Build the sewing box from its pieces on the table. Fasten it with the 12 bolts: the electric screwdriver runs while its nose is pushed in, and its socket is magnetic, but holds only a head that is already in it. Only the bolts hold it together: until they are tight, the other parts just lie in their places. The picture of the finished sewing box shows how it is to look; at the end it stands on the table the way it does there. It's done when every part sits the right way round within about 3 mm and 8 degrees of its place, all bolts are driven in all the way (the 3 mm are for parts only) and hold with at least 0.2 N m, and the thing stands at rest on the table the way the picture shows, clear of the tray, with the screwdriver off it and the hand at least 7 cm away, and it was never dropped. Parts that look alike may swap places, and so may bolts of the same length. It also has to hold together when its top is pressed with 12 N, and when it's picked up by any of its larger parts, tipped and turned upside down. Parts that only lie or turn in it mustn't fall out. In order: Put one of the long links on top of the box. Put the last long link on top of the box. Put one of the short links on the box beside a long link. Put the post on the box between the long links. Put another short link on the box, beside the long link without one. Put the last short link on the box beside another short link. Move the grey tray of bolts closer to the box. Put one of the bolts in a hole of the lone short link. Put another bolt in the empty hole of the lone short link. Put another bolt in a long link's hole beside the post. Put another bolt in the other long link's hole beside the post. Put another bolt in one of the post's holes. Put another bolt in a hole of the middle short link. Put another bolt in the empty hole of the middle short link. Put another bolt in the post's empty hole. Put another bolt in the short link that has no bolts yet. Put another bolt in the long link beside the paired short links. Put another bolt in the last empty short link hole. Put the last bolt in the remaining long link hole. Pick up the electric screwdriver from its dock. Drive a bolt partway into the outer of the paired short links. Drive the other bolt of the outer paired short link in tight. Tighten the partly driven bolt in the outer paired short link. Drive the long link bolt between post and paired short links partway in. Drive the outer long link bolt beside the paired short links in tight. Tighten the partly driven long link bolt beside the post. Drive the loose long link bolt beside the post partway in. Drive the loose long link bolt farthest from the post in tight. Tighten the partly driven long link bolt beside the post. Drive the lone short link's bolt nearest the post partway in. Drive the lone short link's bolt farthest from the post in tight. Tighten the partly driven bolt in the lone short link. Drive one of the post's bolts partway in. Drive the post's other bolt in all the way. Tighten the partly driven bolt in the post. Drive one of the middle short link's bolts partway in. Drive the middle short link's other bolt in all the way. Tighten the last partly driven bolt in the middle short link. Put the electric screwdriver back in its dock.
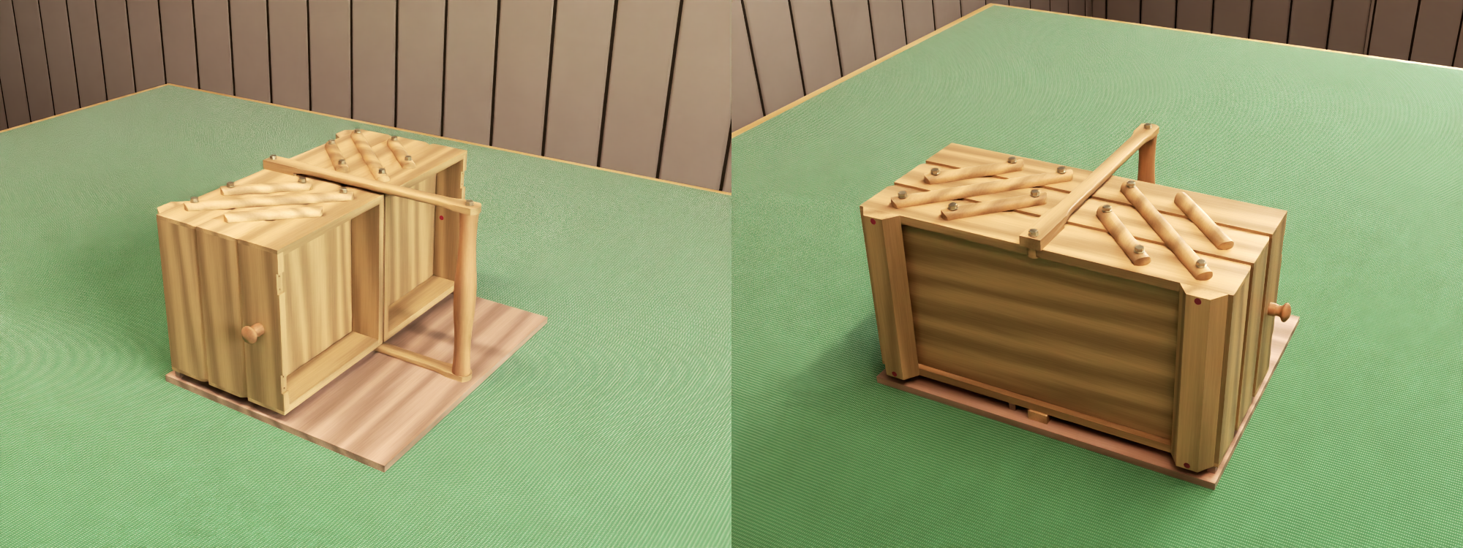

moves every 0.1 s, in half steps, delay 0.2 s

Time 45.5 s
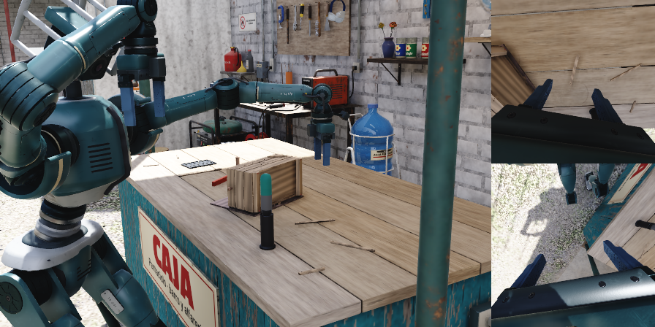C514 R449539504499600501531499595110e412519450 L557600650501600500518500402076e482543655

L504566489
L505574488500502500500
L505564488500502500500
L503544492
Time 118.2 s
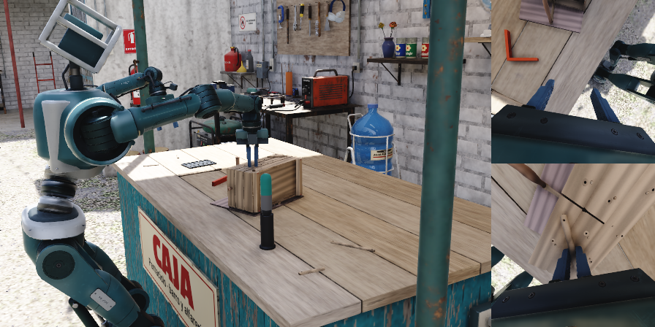C514 R500611687500600501600500504019e467544623 L420584744525594475430500428069e335555762

hold
R500494500
R500486500500500500509
R500478500
R501472502500500500516
R501468502
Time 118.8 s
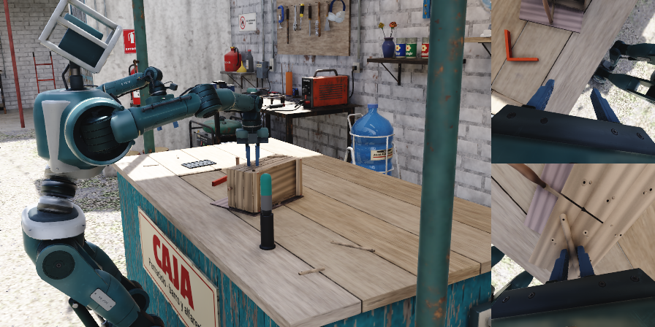C514 R500609687500600501600500504026e467543622 L420584744525594475430500428069e335555762

R498468501498500501509
R499472498
R500480500
R502488499
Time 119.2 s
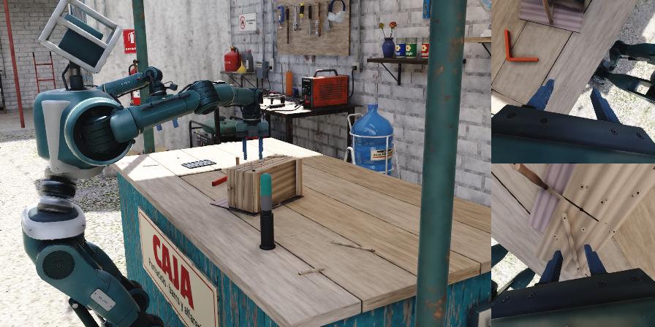C514 R500602687500600500600500504045e466541623 L420584744525594475430500428069e335555762

hold
hold
hold
hold
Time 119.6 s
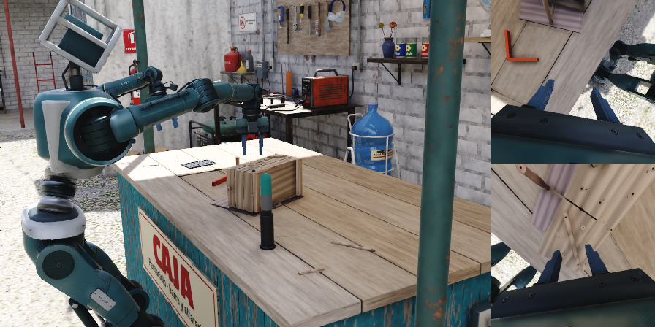C514 R500600687500600500600500504045e466540623 L420584744525594475430500428069e335555762

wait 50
R502498496
R504494486500498500500
R505488472502498499505
R506476449502496499500
R511468427500494500500
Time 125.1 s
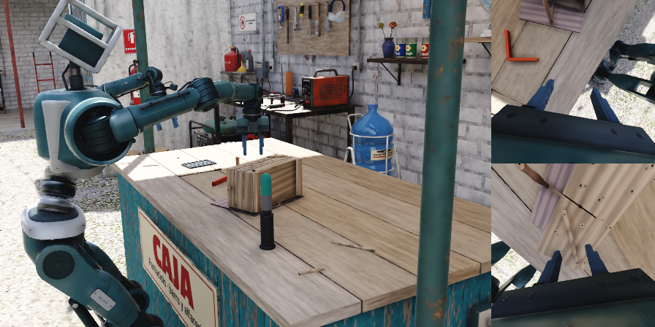C514 R501599684500600500600500505050e468538619 L420584744525594475430500428069e335555762

R513460412498494501500e517454413
R514458406498494501500
R512458404500494500500
R515460402500492500503
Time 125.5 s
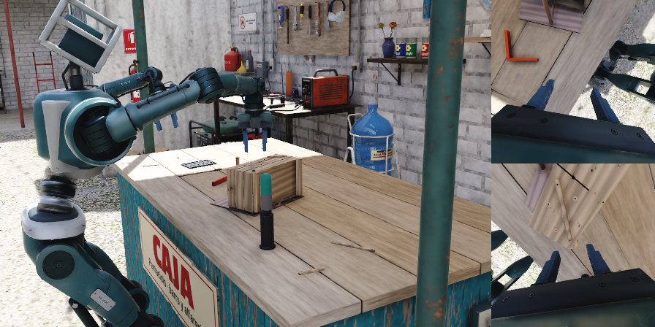C514 R503591667500600500600500509050e471529602 L420584744525594475430500428069e335555762

R514462400498492501500
R514466400498492501505
R515472399500494500500e492486414
R517480400498494501500
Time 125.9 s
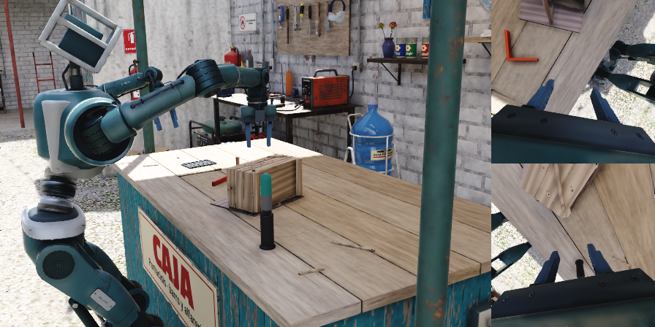C514 R506584646501600501599499514055e472524582 L420584744525594475430500428069e335555762

R518486399498492501500
R520494398498492501504
R518498396500492500500
R518498396500494500500e480510425
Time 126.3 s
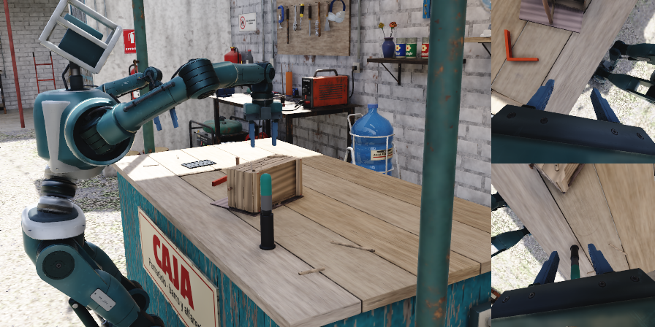C514 R510580625500600501598500520059e469525564 L420584744525594475430500428069e335555762

R518496396500494500500
R518496396498492501504
R519500394498492501500
R516504393498492501500
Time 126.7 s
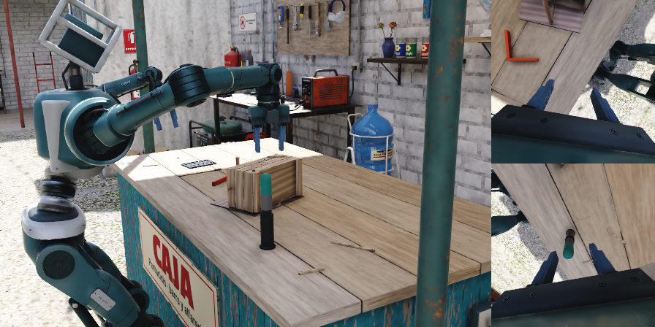C514 R514580603500600501597500525063e465528549 L420584744525594475430500428069e335555762

R516512396499494498500
R518526399499494498504
R519544404500494500500
R516558409498494501500
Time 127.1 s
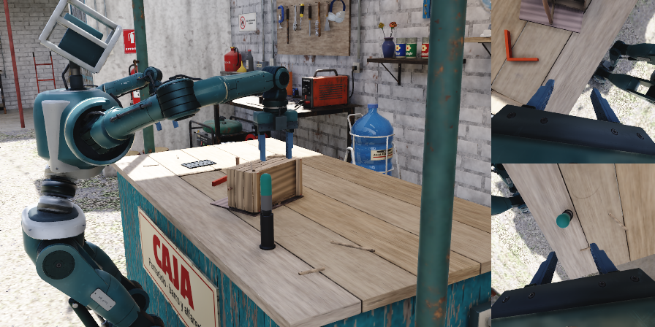C514 R517582581500600501595499530067e459535537 L420584744525594475430500428069e335555762

R513568417498494501500
R512572423500494500503e484550469
R513578427499494498500
R515580429499494498500
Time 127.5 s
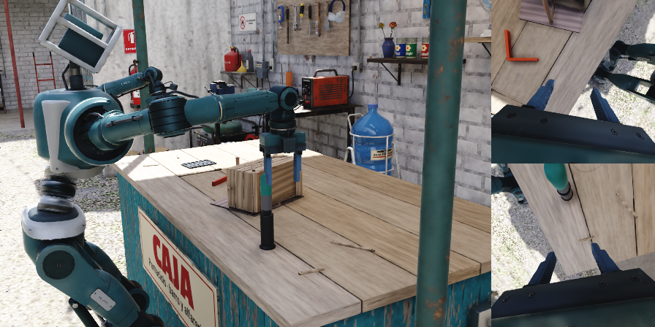C514 R520596564499600501594500534070e456544529 L420584744525594475430500428069e335555762

R516576430
R515576429500496500503
R512576429500494500500
R510576430
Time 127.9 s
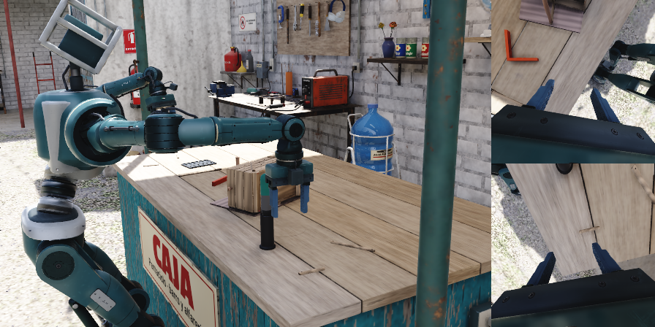C514 R523612549500600501593500537073e454550526 L420584744525594475430500428069e335555762

R509572434499496498500
R509560444499496498500
R507542459
R505524475500498500504
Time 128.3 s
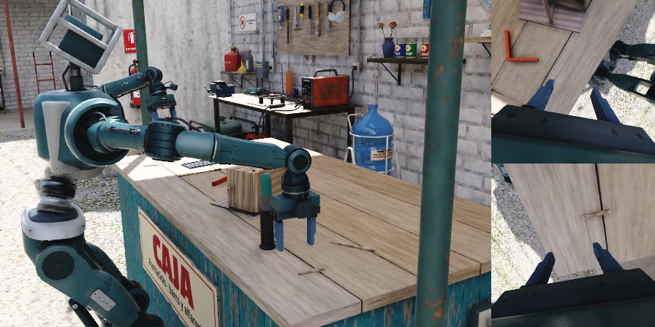C514 R525627535500600501591500541073e454554526 L420584744525594475430500428069e335555762

R504512489
hold
R500500500500500500497
hold
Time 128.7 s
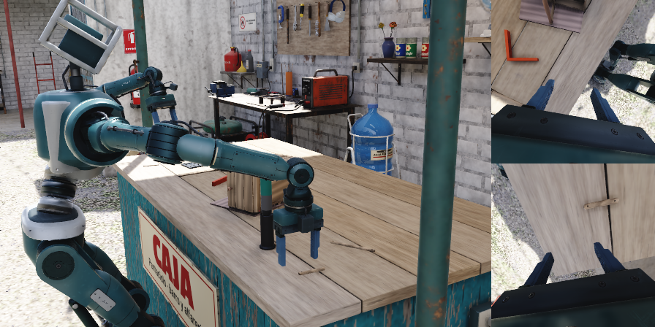C514 R526631532500600501591500541077e455555527 L420584744525594475430500428069e335555762

hold
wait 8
B500499503
B499493515
B498485532
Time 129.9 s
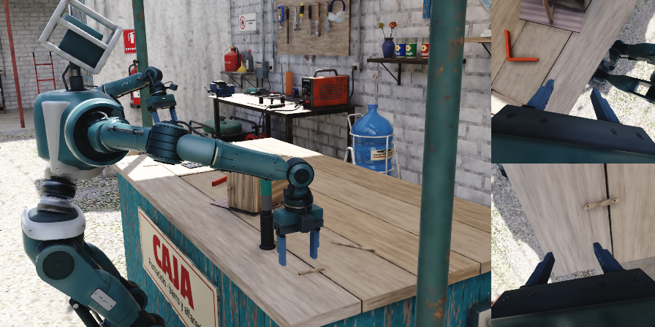C514 R526631531500600501591500541074e455555527 L420584744525594475430500428069e335555762

B498478549
B498473560
B498472563
B498474558
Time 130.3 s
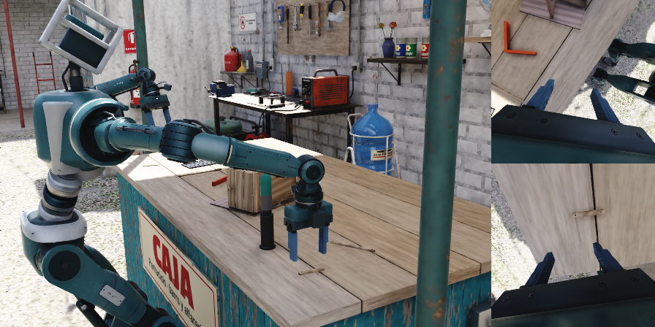C514 R537631542500600501586500551074e470555531 L410584743527594478438500422069e321555750

B498480546
B499487529
B499494513
B498494515
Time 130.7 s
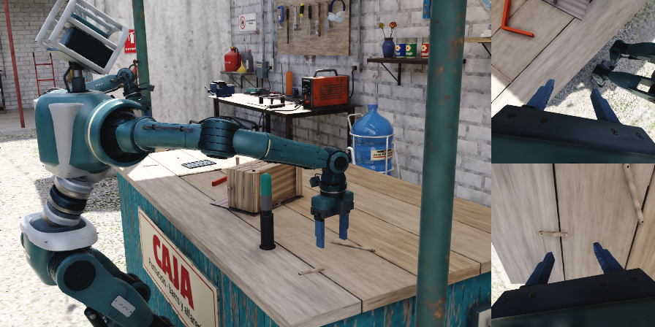C514 R553631561499600501577500563074e486555538 L396584739531594483451500413069e309555734

B495488530
B492480549
R500500500 B490474561
B490472563
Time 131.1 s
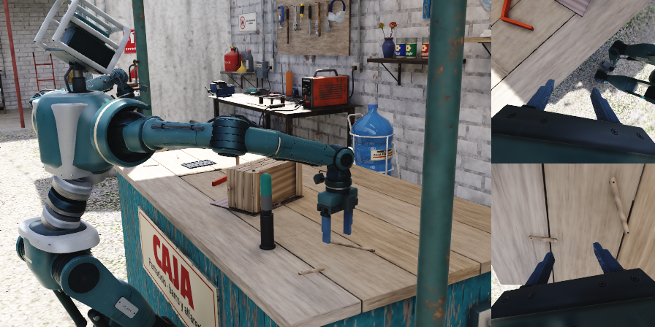C514 R557630569499600501573500568074e494555543 L389585737532594484457500410069e301555724

B491474558
B492480546
B495489529
hold
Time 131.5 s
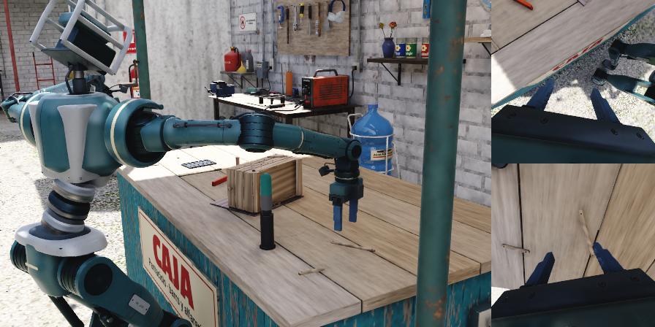C514 R567631591499600501560500580074e508555554 L372584726534594490473500404069e288555700

hold
hold
hold
hold
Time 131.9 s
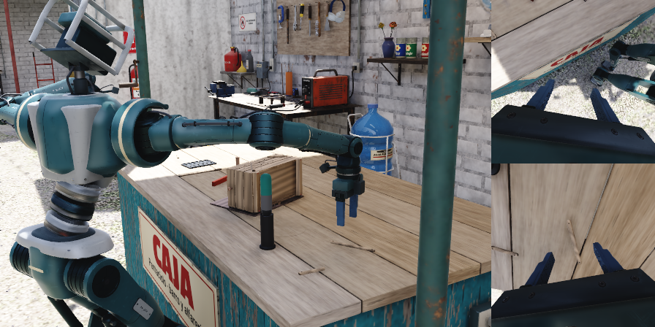C514 R568630596499600501557500582074e509555555 L368584725534594492476500403069e286555697

hold
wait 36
R502504499500500500492
R503512497
R506520498500498500484
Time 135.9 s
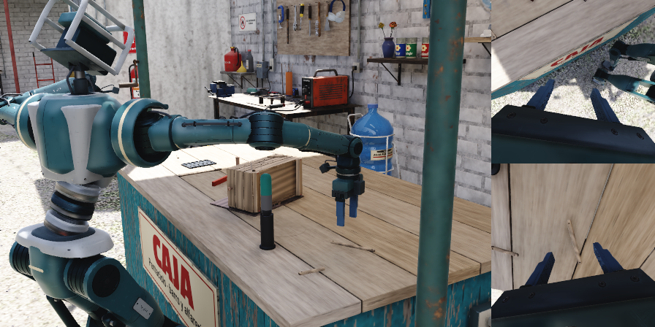C514 R568631596499600501557500582070e509555555 L368584725534594491476500403069e286555697

R507528496
R510532494500498500484
R512534492
R512534495500498500486
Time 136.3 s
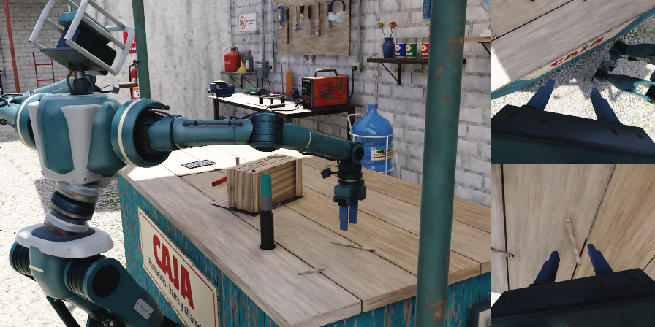C514 R570636595499600501556500583045e510557558 L368584725534594491476500403069e286555697

R509536495
R507536496500498500495
R506534498
R503530497
